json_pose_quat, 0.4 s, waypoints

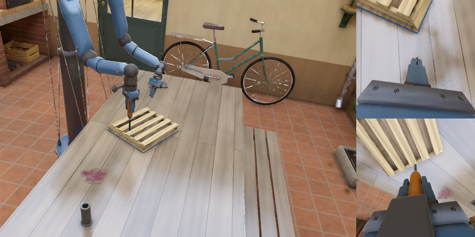R 549 -303 228, 1 0 -100, 88 -48 1, 30. L 436 158 68, 0 -56 -83, -100 0 0, 2. Base. Camera 1273 -1474 1065, -30 79 -54, 90 42 12
{"right": {"position": [0.549, -0.303, 0.228], "rotation": [0.003, 0.861, 0.509, 0.002], "gripper": 0.030}, "left": {"position": [0.436, 0.158, 0.068], "rotation": [0.207, 0.677, -0.675, 0.208], "gripper": 0.002}, "base": [0.000, 0.000, 0.000]}

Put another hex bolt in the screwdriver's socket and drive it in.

{"right": {"position": [0.549, -0.303, 0.238], "rotation": [0.002, 0.861, 0.509, 0.001], "gripper": 0.001}, "left": {"gripper": 0.000}}
